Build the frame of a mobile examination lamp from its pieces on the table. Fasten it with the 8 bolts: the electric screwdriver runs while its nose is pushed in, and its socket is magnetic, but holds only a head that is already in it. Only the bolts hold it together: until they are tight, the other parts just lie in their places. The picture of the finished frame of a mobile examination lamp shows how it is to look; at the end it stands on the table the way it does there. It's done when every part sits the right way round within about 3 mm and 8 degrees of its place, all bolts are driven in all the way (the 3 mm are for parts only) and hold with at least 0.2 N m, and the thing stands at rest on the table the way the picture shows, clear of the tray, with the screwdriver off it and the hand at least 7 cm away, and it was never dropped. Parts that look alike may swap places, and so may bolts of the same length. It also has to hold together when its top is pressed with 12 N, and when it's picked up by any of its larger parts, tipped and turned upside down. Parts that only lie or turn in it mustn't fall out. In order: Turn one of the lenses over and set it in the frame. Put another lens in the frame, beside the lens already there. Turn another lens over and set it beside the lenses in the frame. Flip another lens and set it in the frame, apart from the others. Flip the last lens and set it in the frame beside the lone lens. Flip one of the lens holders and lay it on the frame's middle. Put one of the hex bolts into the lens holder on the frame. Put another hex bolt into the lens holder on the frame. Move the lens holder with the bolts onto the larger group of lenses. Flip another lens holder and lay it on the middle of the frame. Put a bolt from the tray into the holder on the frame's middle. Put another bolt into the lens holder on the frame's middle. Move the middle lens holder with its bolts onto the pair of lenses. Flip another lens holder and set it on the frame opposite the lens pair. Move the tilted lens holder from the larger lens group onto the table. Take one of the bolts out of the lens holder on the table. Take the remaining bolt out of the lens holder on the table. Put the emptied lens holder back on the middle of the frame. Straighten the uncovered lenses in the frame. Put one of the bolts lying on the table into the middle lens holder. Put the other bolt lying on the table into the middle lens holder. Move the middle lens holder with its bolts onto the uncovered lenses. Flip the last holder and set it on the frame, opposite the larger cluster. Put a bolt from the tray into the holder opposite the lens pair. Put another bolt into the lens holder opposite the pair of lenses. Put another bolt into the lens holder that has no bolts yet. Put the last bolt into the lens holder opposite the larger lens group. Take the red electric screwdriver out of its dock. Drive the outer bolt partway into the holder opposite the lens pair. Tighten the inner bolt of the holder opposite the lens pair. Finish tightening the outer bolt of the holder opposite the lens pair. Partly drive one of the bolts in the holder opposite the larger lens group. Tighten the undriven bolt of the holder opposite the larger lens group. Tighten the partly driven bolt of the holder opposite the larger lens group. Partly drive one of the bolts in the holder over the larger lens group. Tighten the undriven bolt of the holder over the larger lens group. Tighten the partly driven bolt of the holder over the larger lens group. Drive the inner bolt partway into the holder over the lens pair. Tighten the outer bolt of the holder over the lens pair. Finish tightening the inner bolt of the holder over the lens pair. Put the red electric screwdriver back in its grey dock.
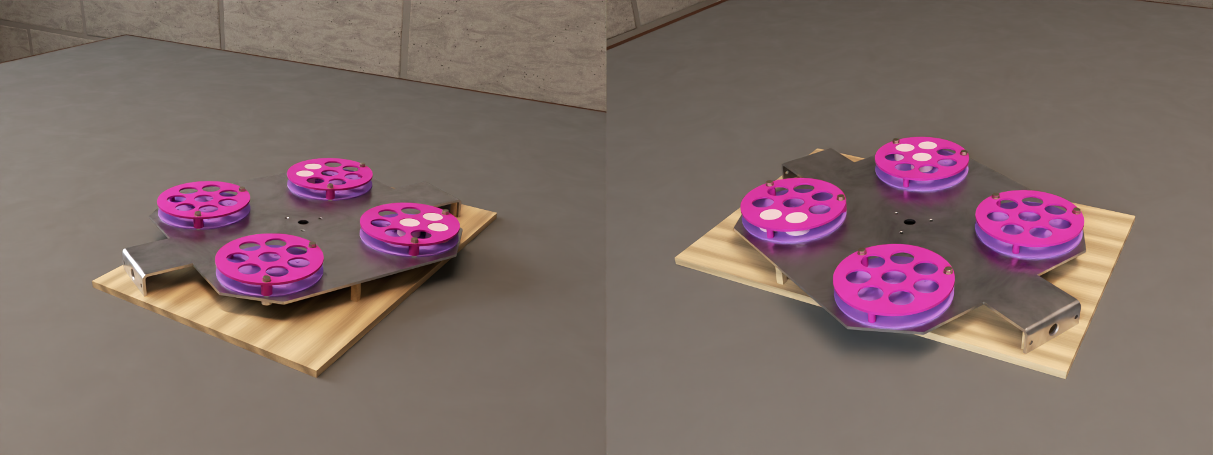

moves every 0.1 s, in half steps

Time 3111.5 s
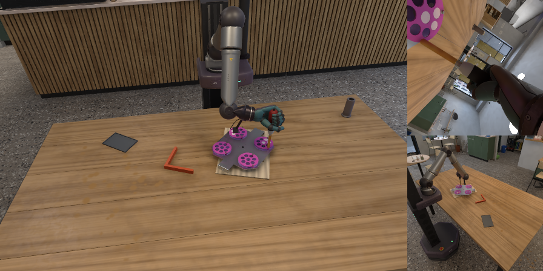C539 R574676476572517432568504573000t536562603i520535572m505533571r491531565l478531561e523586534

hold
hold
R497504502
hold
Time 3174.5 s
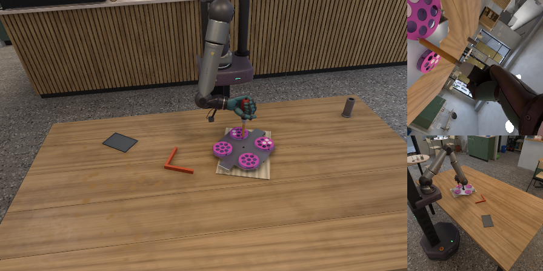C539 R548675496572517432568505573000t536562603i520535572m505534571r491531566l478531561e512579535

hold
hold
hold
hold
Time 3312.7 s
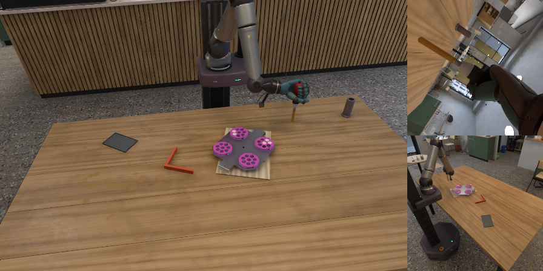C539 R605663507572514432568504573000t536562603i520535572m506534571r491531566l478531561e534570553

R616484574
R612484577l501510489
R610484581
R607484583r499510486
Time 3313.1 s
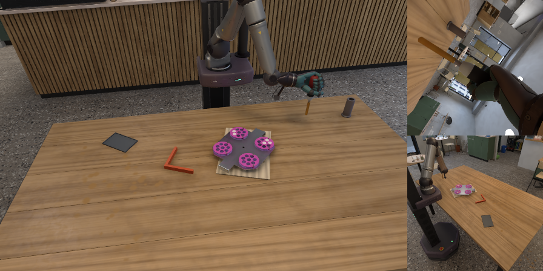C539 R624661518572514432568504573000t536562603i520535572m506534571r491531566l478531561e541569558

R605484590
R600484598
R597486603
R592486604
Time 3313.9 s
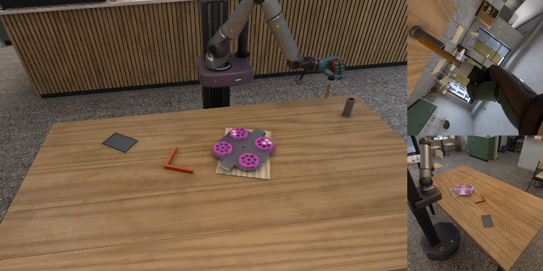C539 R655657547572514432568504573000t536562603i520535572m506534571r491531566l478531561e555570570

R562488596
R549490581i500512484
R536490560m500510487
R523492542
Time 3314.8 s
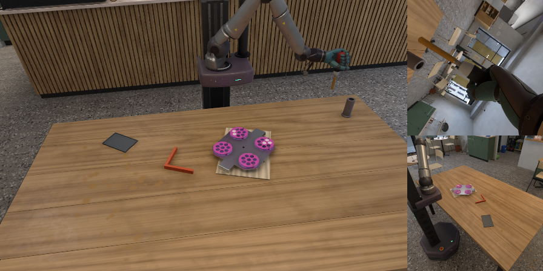C539 R668655565572514432568504573000t536562603i519535572m506534571r491531566l478531561e561571578

R498498501501500502500
hold
hold
hold
hold
Ri501511484
hold
hold
hold
hold
hold
Rm500510488
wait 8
Rm499510487
hold
hold
hold
hold
Rm500510488
hold
hold
hold
Ri501512485
Rm501510488
hold
hold
hold
hold
hold
hold
Rm500510487
hold
Ri501511484
hold
hold
Rl501510490
hold
hold
hold
R500496497
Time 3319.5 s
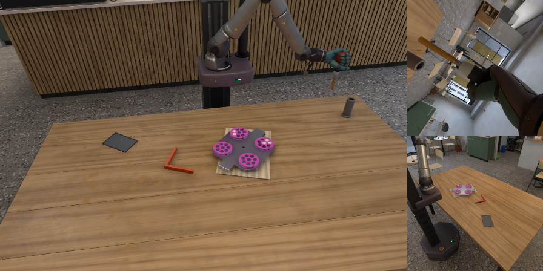C539 R668655565572515432568504573000t536562603i520535572m506534571r491531566l478531561e561571578

R509496491
R522496476
R539494462m499510487r499510486
R553494447
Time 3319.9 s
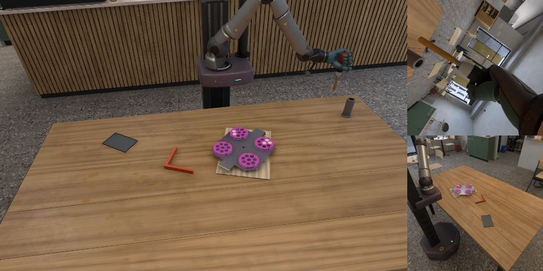C539 R671655563572515432568504573000t536562603i520535572m505534571r491531566l478531561e562572577

R563494440
R565496436
R564498439498498501500
R554502448m500510487
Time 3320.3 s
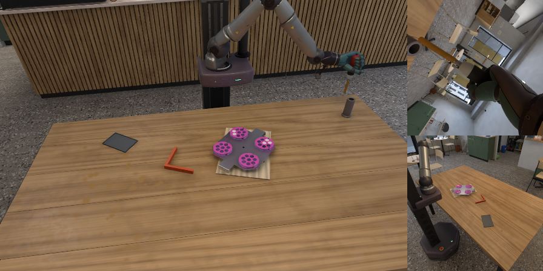C539 R682655553572515432568504573000t536562603i520535572m505534571r491531566l478531561e566578572

R540512463
R525522480
R510532490l502510489
R502542496
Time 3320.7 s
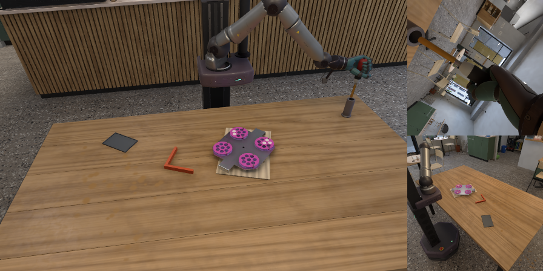C539 R687658548572514432568505573000t536562603i520535572m505534571r491531566l478531561e569583569

R497554500m501510487
R497562500
R497568502
R497566502
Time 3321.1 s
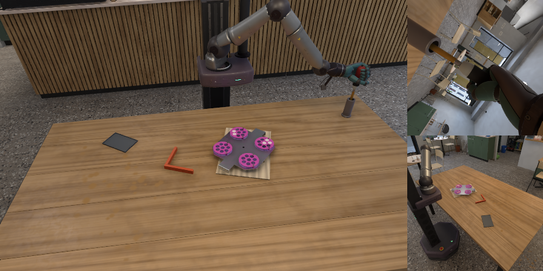C539 R687666547572514432568505573000t536562603i520535572m506534571r491531566l478531561e573588567

R497562502
R497552502
R498542501
R498530501
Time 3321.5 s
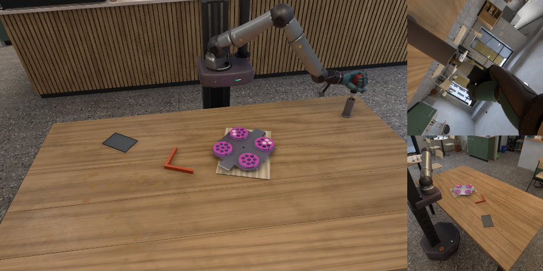C539 R687676547572514432568505573000t536562603i520535572m506534571r491531566l478531561e577594566

R497520502
R497510502
Rl501510489
Rm500510488
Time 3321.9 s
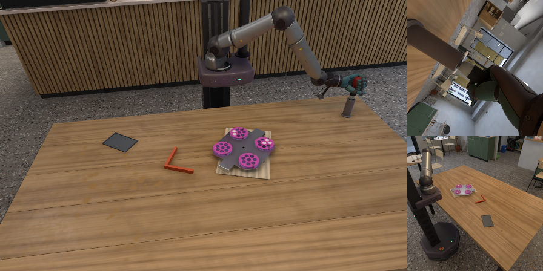C539 R687680547572514432568505573000t536562603i520535572m506534571r491531566l478531561e578596565

hold
hold
hold
Ri500511484
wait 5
R498500501
R498502501i501511484
R498506501
R497506502
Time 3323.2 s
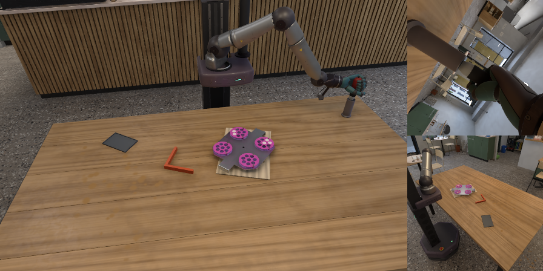C539 R687681547572514432568505573000t536562603i520535572m506534571r491531566l478531561e579597565

R497508502
R497508502
R497508502m499510487
R497508502
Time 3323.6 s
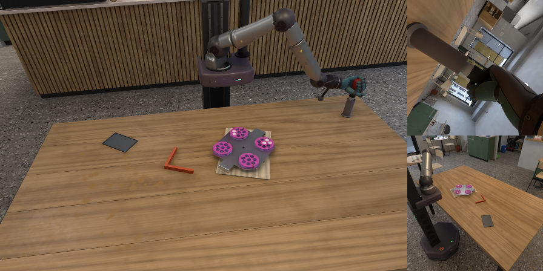C539 R687682547572514432568505573000t536562603i520535572m505534571r491531566l478531561e579598565

R497508502
R497510502
R497494502
Rm500510487
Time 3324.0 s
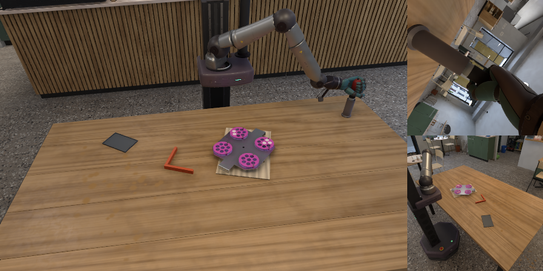C539 R687683547572514432568505573000t536562603i520535572m505534571r491531566l478531561e580599565

hold
hold
Rm501510487
Rl502510489
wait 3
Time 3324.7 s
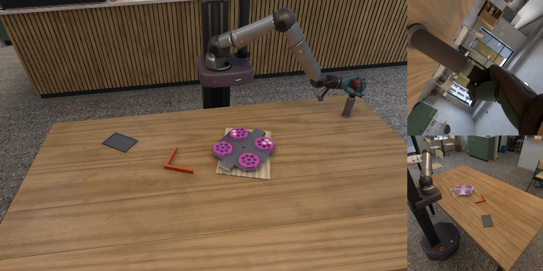C539 R687682547572514432568505573000t536562603i520535572m506534571r491531566l478531561e580598565

R498498501500500500500i500503495m500504495r499505495l500505495
Rt498499503i500502502m500504497
Rt497485513i501504526m500504509r499503502l500504497
Rt494459522i502529549m499525540r499511531l501502513
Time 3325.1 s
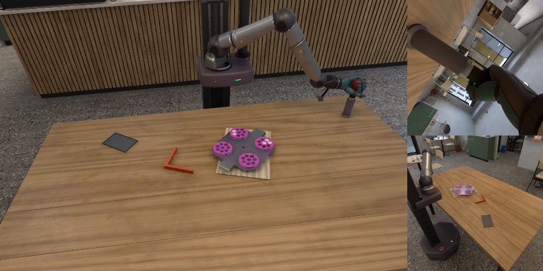C539 R687683548572514432568505573000t535557609i520535580m506535575r490532569l476531563e580599565

Rt483440517i503562547m499553551r497541552l498520539
Rt485452507i501563522m499560537r497562546l496557542
Rt487466497i499535500m499546511r497562519l492568521
Rt493483496i499514496r500535501l497545499
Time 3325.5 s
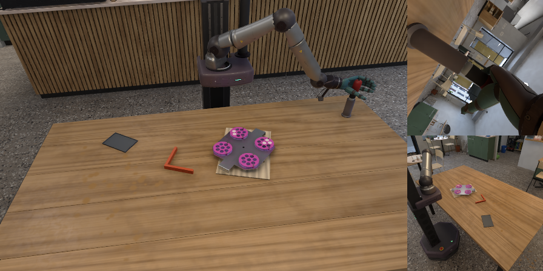C539 R687682547572514432568505573091t517493625i521598627m504600626r487598623l470593608e580598565

Rm500510499r501515498l502518494
Rt499497499r501505499l502507497
Rl501504498
Rl500502499
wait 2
R497498502
R494498505
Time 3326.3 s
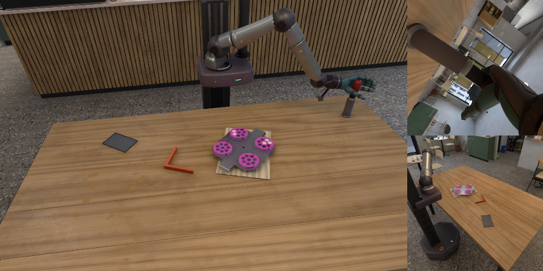C539 R687682547572514432568505573096t515488623i521603625m504606625r488607622l472604602e580598565

R487498509
R478498518
R470498527
R460496537
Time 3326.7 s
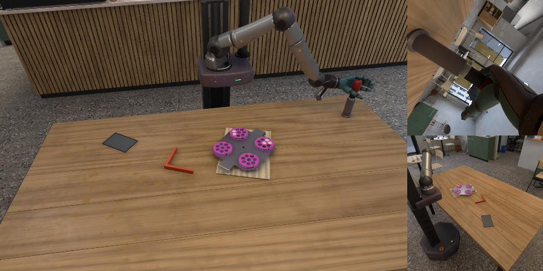C539 R685682549572514432568505573096t515488623i521603625m504606625r488607622l472604602e579597566

R450492546
R439486556
R431484565
R428482567
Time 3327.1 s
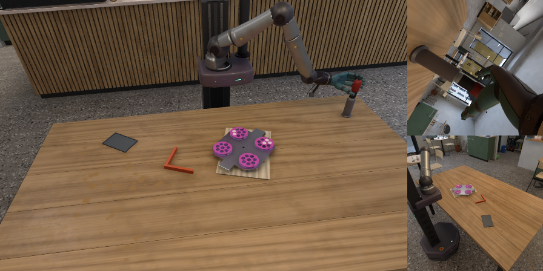C539 R677681557572514432568505573096t515488623i521603625m504606625r488607622l472604602e577592569

R430482563
R442486549
R459490535
R477494519
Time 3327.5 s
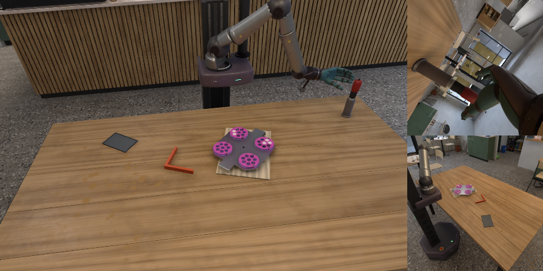C539 R667679566572514432568505573096t515488623i521603625m504606625r488607622l472604602e575586573

hold
hold
hold
hold
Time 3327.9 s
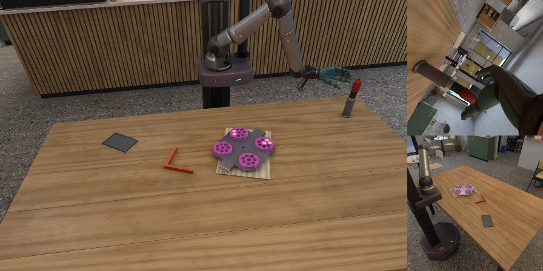C539 R666679567572514432568505573096t515488623i521603625m504606625r488607622l472604602e575586574

hold
hold
hold
hold
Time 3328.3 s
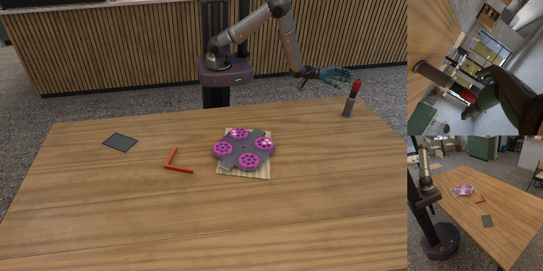C539 R666679567572514432568505573096t515488623i521603625m504606625r488607622l472604602e575586574

hold
hold
hold
hold
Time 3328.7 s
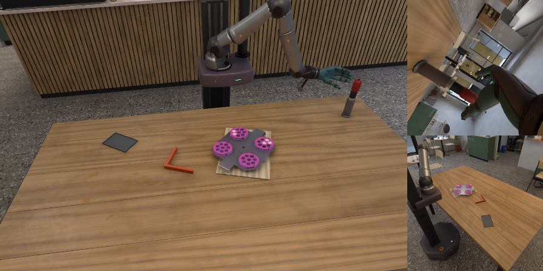C539 R666679567572514432568505573096t515488623i521603625m504606625r488607622l472604602e575586574

done
